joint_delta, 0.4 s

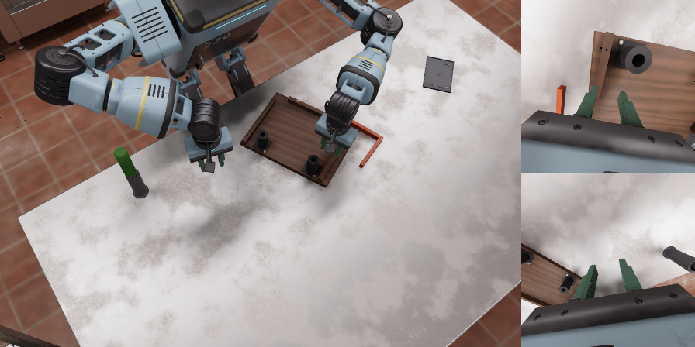R joints -18 130 44 120 -71 70 -111, 441 -275 943, -1 0 -100, -25 -97 0, 40. L joints 106 21 -84 88 -102 90 -2, 534 76 824, -1 0 -100, -93 -38 1, 37. Torso joints 379. Base. Camera 995 -508 1961, -39 28 -88, 57 82 1

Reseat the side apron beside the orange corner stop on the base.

L504495500464499498465495 B500500500
